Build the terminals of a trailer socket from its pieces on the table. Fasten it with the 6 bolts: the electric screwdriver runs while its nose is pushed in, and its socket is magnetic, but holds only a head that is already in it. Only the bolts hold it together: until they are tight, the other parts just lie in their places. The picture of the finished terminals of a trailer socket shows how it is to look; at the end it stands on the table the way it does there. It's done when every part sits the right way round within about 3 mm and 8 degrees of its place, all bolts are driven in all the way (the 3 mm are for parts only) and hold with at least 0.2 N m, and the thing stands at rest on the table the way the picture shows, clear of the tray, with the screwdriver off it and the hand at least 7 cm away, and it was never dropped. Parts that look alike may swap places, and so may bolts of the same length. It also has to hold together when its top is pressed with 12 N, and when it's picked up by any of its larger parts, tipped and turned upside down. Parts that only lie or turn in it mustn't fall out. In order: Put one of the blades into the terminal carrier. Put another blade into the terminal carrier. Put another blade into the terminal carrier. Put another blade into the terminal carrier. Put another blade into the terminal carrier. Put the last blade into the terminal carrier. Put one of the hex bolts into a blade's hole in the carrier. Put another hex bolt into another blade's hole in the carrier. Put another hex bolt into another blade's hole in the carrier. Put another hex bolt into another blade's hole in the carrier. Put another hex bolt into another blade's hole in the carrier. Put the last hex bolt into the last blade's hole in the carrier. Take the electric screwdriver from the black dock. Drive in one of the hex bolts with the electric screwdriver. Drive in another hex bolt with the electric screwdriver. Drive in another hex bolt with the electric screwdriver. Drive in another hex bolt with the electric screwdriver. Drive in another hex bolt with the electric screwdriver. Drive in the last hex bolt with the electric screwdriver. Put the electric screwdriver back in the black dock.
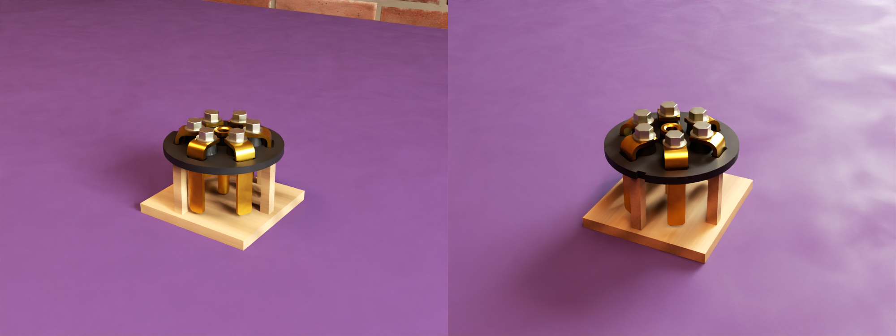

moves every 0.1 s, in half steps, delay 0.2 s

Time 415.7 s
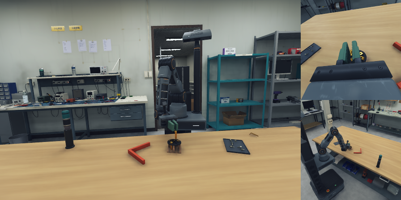C508 R529568426529511405404499470010e530483500

R499510485
R499512494
R499508498
hold
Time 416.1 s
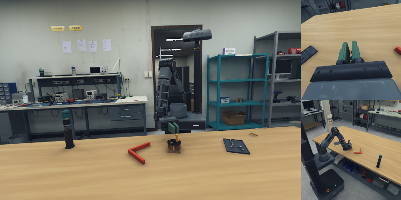C508 R529569420530511405405499469010e530485496

hold
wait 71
R500502500501500502500
hold
hold
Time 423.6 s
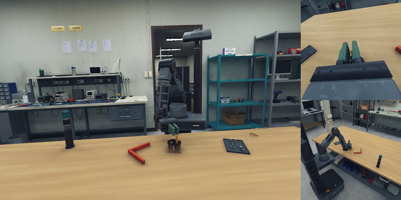C508 R529570420530511405405499470010e529486496

R500502500
hold
R500502500
R500504500
hold
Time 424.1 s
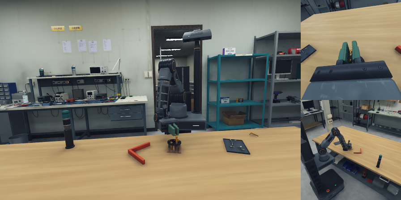C508 R529571420530512405405499470010e529486495

R500504500
R500506500
R500506500
R500506500
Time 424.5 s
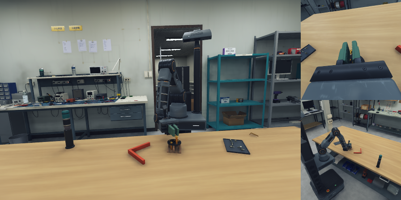C508 R529572420530512405405499470010e529487495

R500508500
R500510500
R500510500
R500510500
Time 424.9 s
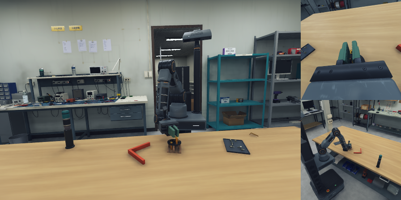C508 R529573420530512405405499470010e528488494

R500510500
R500510500
R500510500
R500512500
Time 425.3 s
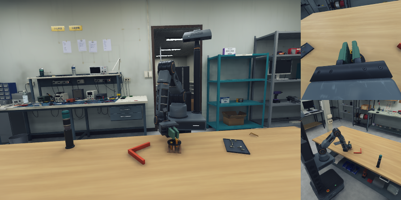C508 R529576420530512405405499470010e528490492

R500510500
R500508500
R500508500
hold
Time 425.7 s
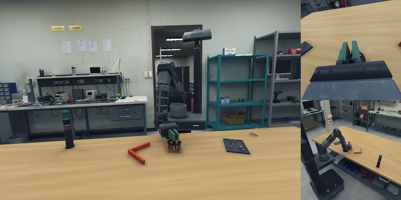C508 R529578420530512405405499470010e527491491

hold
R500500500
hold
hold
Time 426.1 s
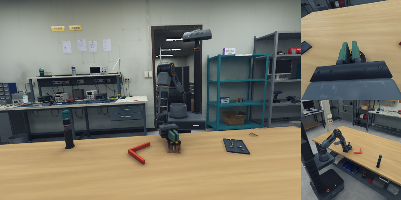C508 R529579420530512405405499470010e526492490

hold
hold
hold
R500500500500500500504
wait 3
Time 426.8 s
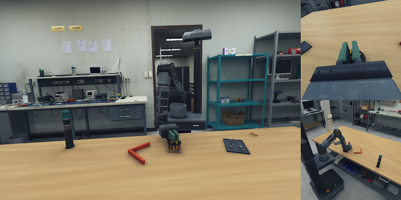C508 R529579420530512405405499470010e526492490

hold
hold
hold
hold
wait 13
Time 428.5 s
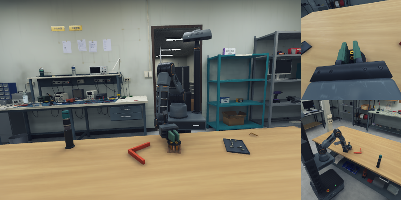C508 R529579420530512405405499470014e526492490

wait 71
R498496501
R498486505
R503474512499498503500
R519466517498490505500
R540468519499482507513
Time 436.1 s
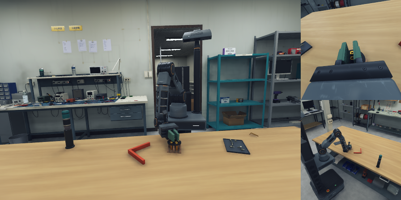C508 R529578420530512405405499470014e527491491

R559480516503474510500
R570492513503468512500
R571500510502464514500
R567504510502464514500
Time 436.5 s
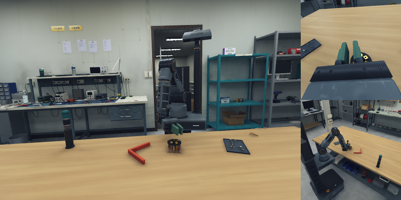C508 R536572424541514410409493458019e530485496

R562506508501466515500
R559504507500466513500
R557504508498466514500
R554506510497466517500
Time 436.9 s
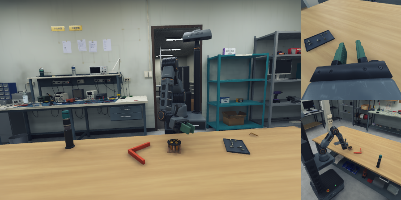C508 R551572426560520423424485437027e534484496

R551506509497466517500
R548504508497466517500
R546504507495468518500
R544504508495468518500
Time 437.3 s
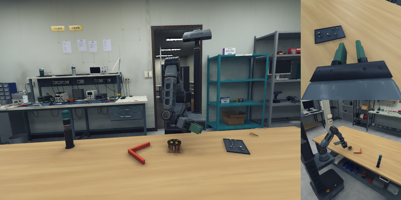C508 R563573428575527440445476420027e538484494

R542504509495468518500
R542506509493468517500
R539506508493468517500
R539504508493468517500
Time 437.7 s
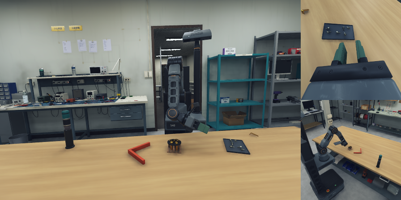C508 R573574430583536458470467411027e542484494

R537504509491470518500
R537504509489470519500
R536504510491470518500
R536504510491468518500
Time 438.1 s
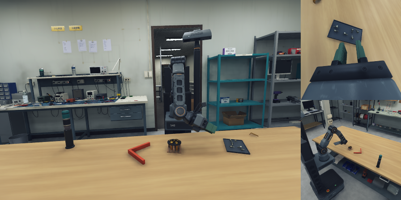C508 R582576432586545476496459409027e547484493

R534506510491468518500
R532506511491470518500
R533506513489470519500
R534504515489470519500
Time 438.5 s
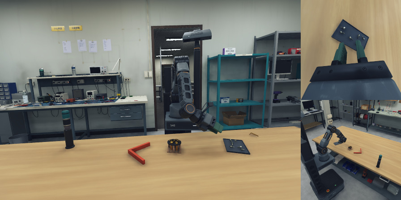C508 R589577434583555492523453415027e552484492

R534504515488470517500
R531504514488468517500
R529506515488468517500
R530504517488470517500
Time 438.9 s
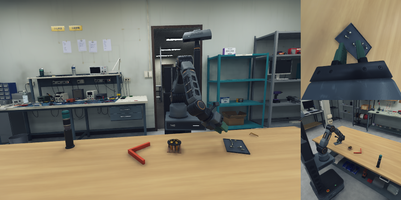C508 R597578437575566504547451427027e557483493

R530504517488470517500
R530504517487468515500
R528504517487468515500
R529504519487470515500
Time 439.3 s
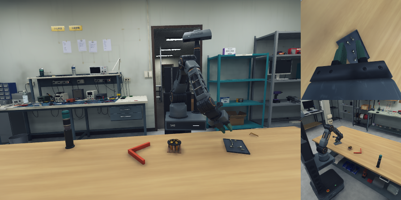C508 R603579441564576514569452445027e562482494

R529504519487470515500
R529504519487468515500
R530504517487468515500
R530504517486468513500
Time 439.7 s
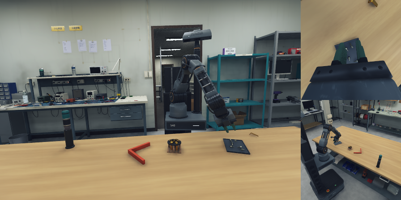C508 R610580445551584520584457468027e568482496

R531504518486468513500
R531504518486468513500
R533504518486468511500
R533504518486468511500
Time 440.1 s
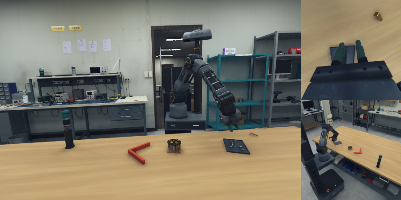C508 R616581449537591521593464493027e573481499

R533502518486468511500
R533502518486468511500
R535504518485468510500
R538504519486468509500
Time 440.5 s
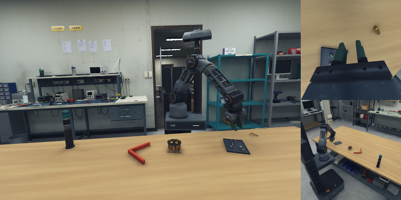C508 R623582453523596518594473520027e579481501

R538504519486468509500
R538504519486468509500
R542506522486468509500
R543508521486468509500
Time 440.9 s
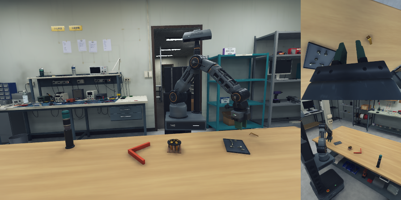C508 R631583457513598512588483545027e584482505

R541512520488470508500
R535516518490474507500
R527520514494480505500
R520522508495486504500
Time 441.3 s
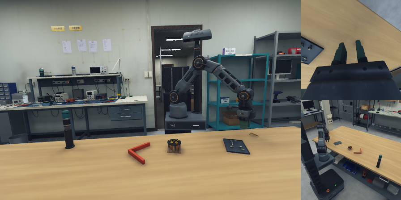C508 R640585462504600504575494565027e590483507

R509524505499492503500
R503520501
R499512498
R498506501
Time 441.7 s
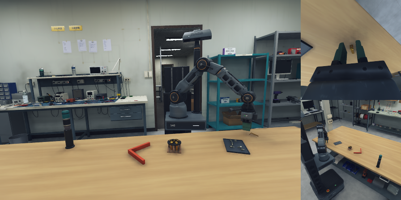C508 R644589464500600501568499574027e595486507

R498504501
R500500500
hold
hold
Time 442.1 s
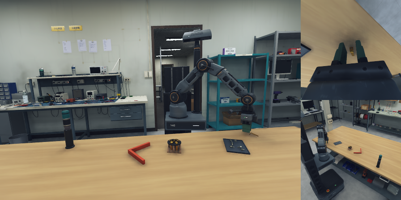C508 R644591464500600501567499574027e595487507

R500500500
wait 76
R500500500500500500497
R499504498
R498510496498500501500
R498514496
R498516501500500500497
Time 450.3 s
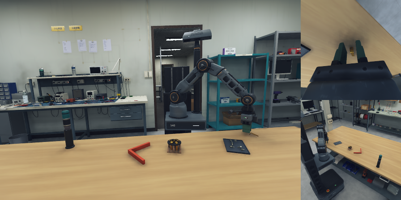C508 R644592464500600501568499574025e596487507

R498514501
R500510500500500500497
hold
R500500500500500500497
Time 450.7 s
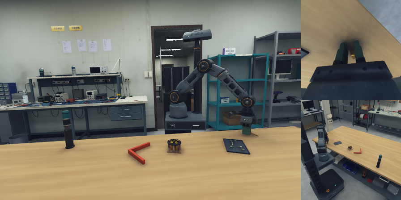C508 R644595463500600501568499574018e597489506

hold
R500500500500500500497
hold
R500500500500500500497
